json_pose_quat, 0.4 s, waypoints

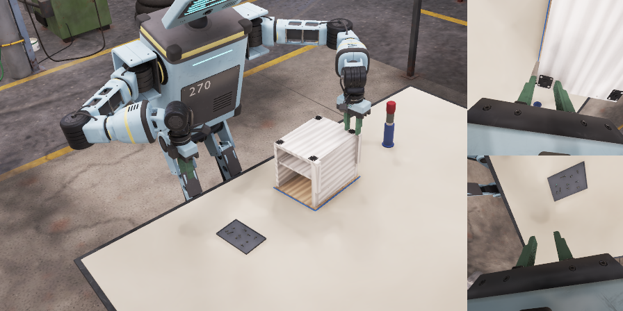R 399 -308 263, 0 0 -100, 100 0 0, 35. L 536 294 215, -1 0 -100, -99 -11 1, 36. Base. Camera 1652 -916 1272, -69 44 -57, 59 80 -10
{"right": {"position": [0.399, -0.308, 0.263], "rotation": [0.001, -0.707, -0.708, -0.001], "gripper": 0.035}, "left": {"position": [0.536, 0.294, 0.215], "rotation": [0.002, 0.745, -0.667, -0.005], "gripper": 0.036}, "base": [0.000, 0.000, 0.000]}

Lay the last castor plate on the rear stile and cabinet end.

{"left": {"position": [0.537, 0.294, 0.215], "gripper": 0.027}}
